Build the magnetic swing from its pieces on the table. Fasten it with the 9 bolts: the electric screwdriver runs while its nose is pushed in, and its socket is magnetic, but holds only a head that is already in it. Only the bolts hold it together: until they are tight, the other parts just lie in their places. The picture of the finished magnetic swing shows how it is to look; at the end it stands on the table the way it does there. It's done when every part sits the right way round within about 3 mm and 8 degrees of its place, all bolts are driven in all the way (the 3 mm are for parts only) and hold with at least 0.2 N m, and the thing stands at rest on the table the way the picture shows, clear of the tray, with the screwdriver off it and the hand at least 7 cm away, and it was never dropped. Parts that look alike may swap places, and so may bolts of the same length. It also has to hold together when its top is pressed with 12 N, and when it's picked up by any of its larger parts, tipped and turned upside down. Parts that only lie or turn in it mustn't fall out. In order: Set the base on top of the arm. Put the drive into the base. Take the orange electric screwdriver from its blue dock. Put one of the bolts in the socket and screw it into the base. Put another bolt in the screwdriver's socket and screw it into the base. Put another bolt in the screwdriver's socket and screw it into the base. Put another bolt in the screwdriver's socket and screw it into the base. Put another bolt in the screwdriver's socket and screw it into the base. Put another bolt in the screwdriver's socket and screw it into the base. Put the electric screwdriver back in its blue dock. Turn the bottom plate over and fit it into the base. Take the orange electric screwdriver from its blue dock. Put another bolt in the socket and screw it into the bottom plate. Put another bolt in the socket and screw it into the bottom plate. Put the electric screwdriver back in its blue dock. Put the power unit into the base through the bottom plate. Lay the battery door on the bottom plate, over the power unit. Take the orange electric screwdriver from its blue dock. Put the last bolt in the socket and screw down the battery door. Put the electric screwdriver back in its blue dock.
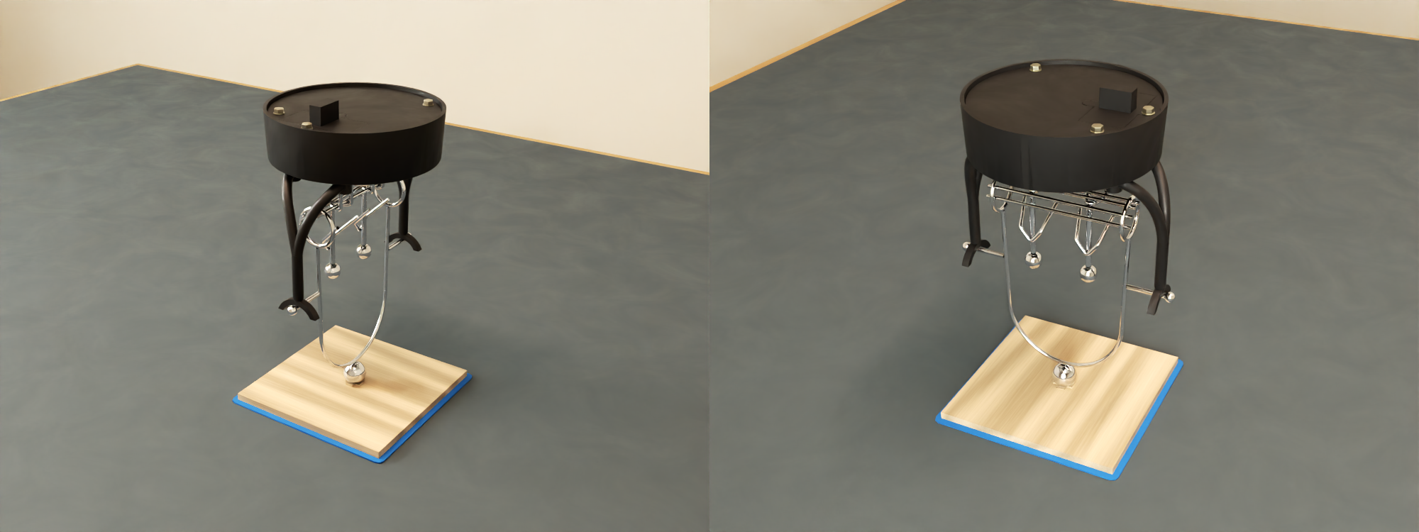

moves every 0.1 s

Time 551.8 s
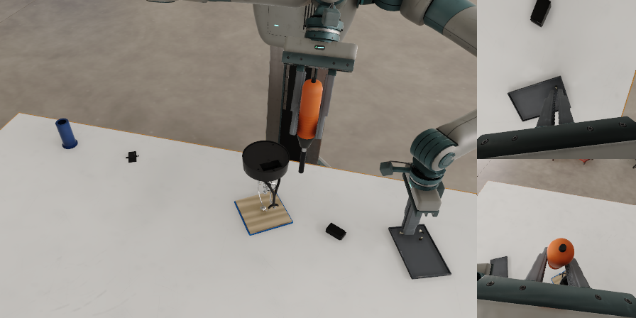C543 R531627400486583445403500526036e461573465 L606712409507600500506500600007e673626451

L500508502
L500505501
L500503501
hold
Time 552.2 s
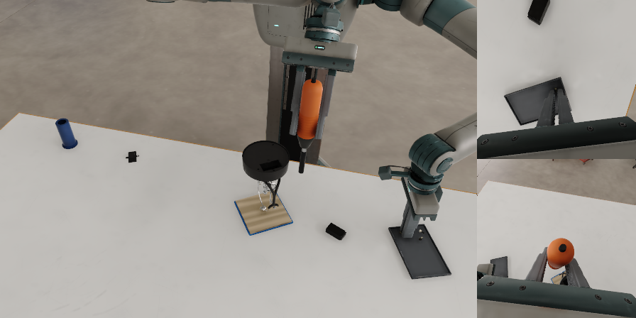C543 R531627400486583445403500526036e461573465 L606715409507600500507500600007e672627451

hold
L500499501500500500493
hold
hold
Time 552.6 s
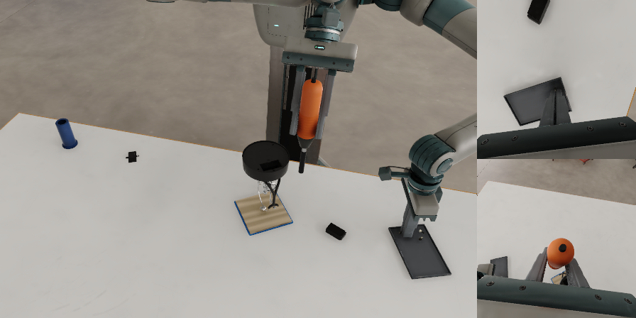C543 R531627400486583445403500526036e461573465 L606715409507600500507499600002e672627451

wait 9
L499499502
hold
hold
hold
L500499501
hold
hold
hold
L499495501
L499488501
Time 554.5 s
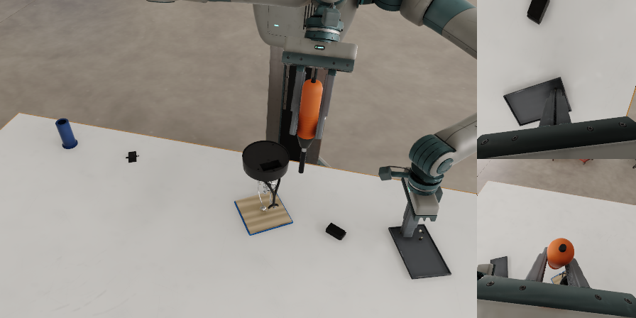C543 R531627400486583445403500526036e461573465 L606715410507600500507499600002e672627451

L493475501500500503500
L484462501500500508500
L469456500501501517500
L452458498502501528500
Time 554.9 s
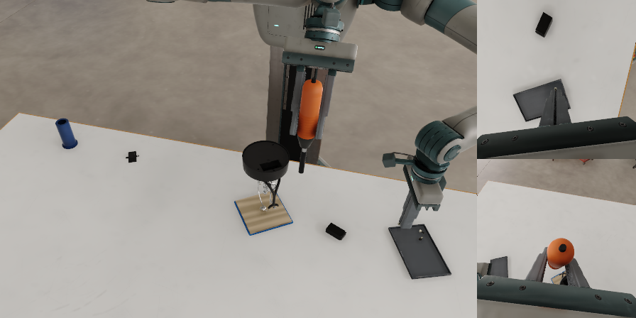C543 R531627400486583445403500526036e461573465 L601704409498600500507500600002e675623452

L439461497503501536500
L432462496503500541500
L430460496503500542500e506512508
L430457494503500543500
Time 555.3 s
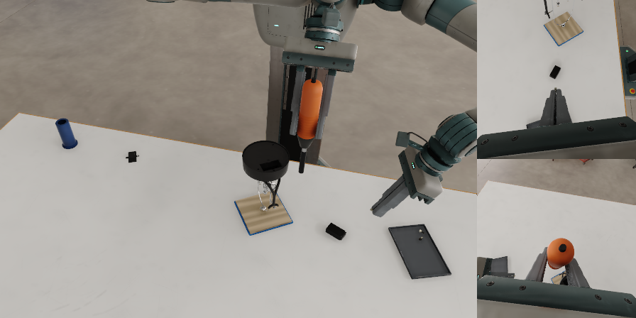C543 R531627400486583445403500526036e461573465 L579691408455589505508499600002e678625455

L431454494503500543500
L432454494503500544500
L435455494502499542500
L437457495502499539500
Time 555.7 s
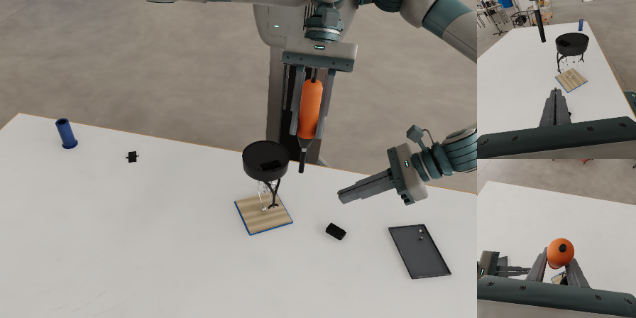C543 R531627400486583445403500526036e461573465 L555676406417555509510499600002e675635456

L443463496502499531500
L452471499501499520500
L463480501501499511500
L474487503
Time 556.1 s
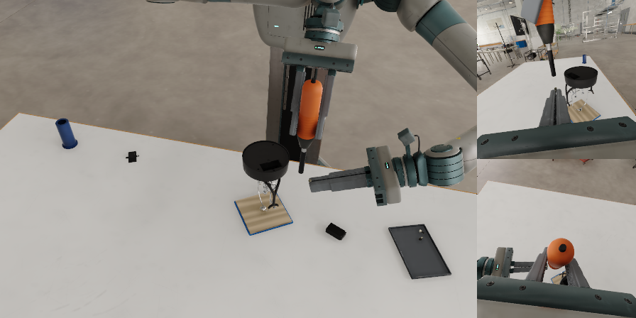C543 R531627400486583445403500526036e461573465 L538665405405529509509500600002e667646454

L483492503
L489494502
L494496502
L497497502
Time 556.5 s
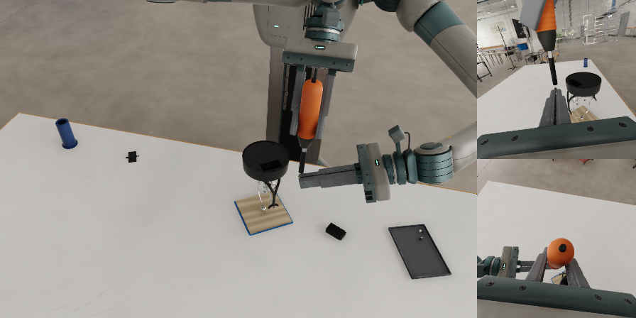C543 R531627400486583445403500526036e461573465 L533663405404527509509499600002e664646452

L498498502
hold
L499498502
hold
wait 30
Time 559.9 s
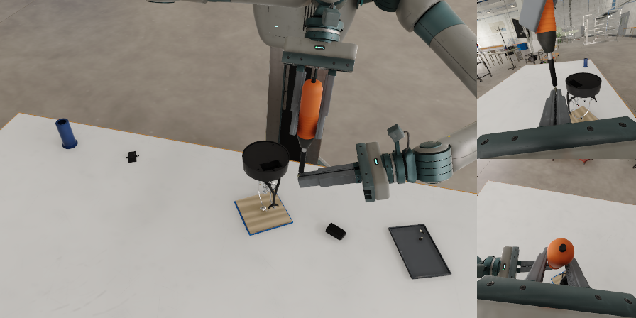C543 R531627400486583445403500526036e461573465 L533662406404527509509499600002e664646452

L500498501499500500509
L501496501e500495498
L502493501
L502492501500500499509
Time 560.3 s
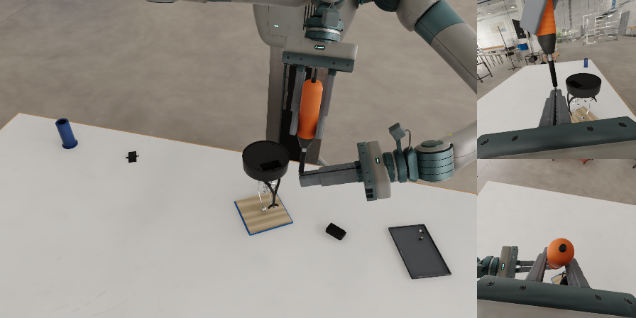C543 R531627400486583445403500526036e461573465 L533661405404527508509500600002e665645452

L501493502500500500500
L500495502500500501509
L499495502500500504500
L499495501501500508500
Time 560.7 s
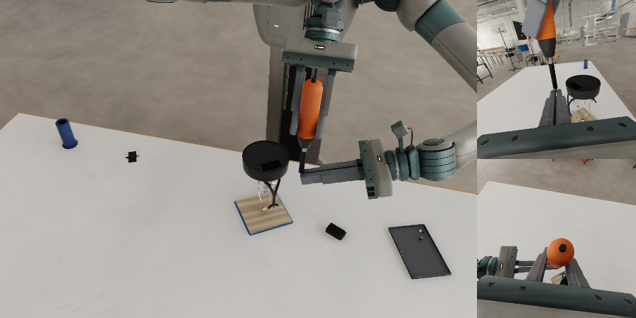C543 R531627400486583445403501526036e461573465 L534660406404525508509500600003e665644452

L498495501501500512500
L497495502501500514509
L497495502501500515500
L497495501501500514500
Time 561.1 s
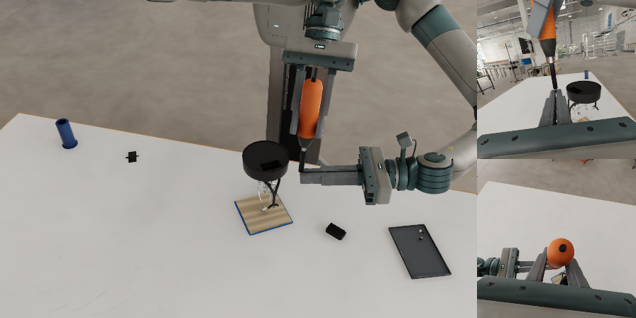C543 R531627400486583445403500526036e461573465 L533659406401509509509500600003e663654456

L498495501501500512500
L499495501
L499495502500499504500
L499494502
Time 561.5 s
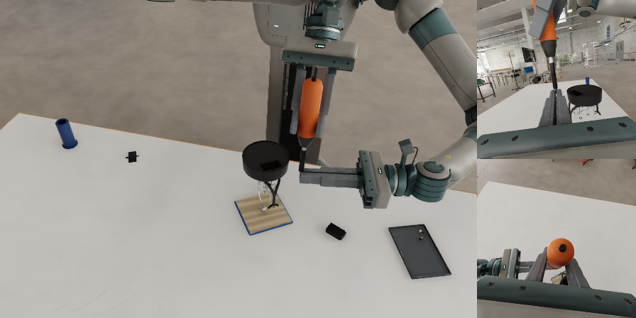C543 R531626400486582445403500526036e461573465 L533658406400501509509500600003e661660459

L499494502
hold
L500495501500500501500
hold
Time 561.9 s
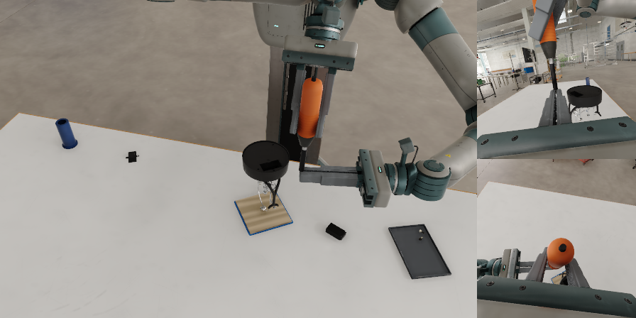C543 R531626400486582445403501525036e461573465 L533658406400501509509500600003e661660459

hold
L500498500
L499498500500500501509
L498500501
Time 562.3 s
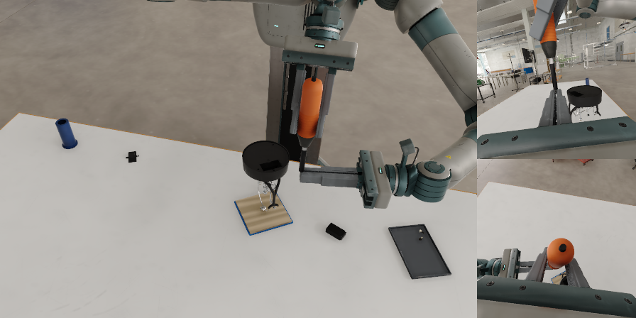C543 R531626400486582445403501526036e461573465 L533658406400501509509500600003e661660459

hold
hold
L499499501
hold
